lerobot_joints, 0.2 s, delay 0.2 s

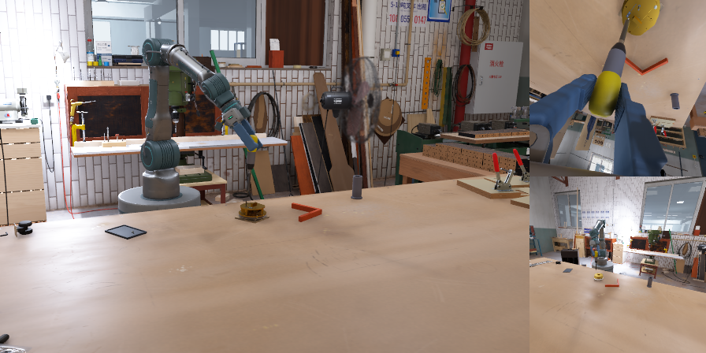R joints -18 -3 118 31 36 -52, 487 230 263, 41 45 -79, -76 65 -2, 34. Torso joints 5. Base. Camera 2052 -472 534, -88 41 -22, 42 91 1
{"j1.pos": -18.1, "j2.pos": -3.2, "j3.pos": 117.5, "j4.pos": 31.3, "j5.pos": 36.2, "j6.pos": -52.4, "grip.pos": 38, "t1.pos": 5.2, "forward.pos": 0.0, "left.pos": 0.0, "turn_left.pos": 0.0}

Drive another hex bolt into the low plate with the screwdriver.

{"j1.pos": -17.4, "j2.pos": 1.1, "j3.pos": 117.1, "j4.pos": 46.7, "j5.pos": 37.8, "j6.pos": -75.1, "grip.pos": 0, "t1.pos": 5.2, "forward.pos": 0.0, "left.pos": 0.0, "turn_left.pos": 0.0}
